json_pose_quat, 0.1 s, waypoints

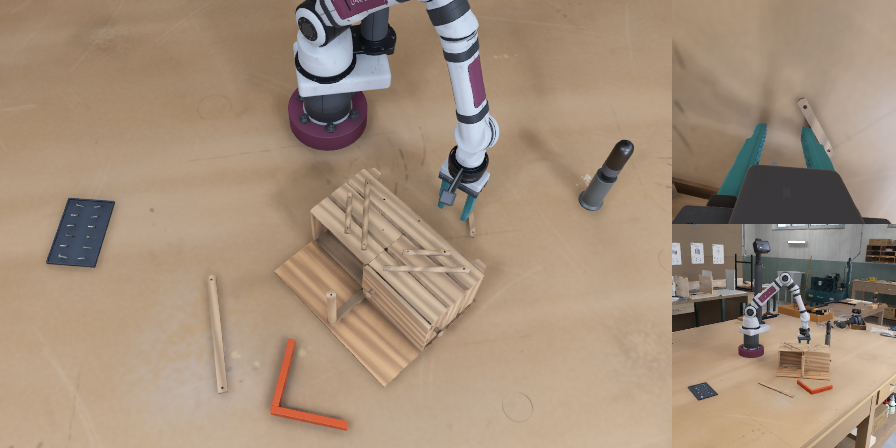R 269 219 16, 0 0 -100, 68 73 0, 40. Camera 879 -82 1090, -49 5 -87, 13 99 -1
{"arm": {"position": [0.269, 0.219, 0.016], "rotation": [0.001, -0.367, -0.930, 0.002], "gripper": 0.040}}

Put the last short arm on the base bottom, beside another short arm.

{"arm": {"position": [0.269, 0.218, 0.016], "rotation": [-0.001, -0.257, -0.966, 0.001]}}
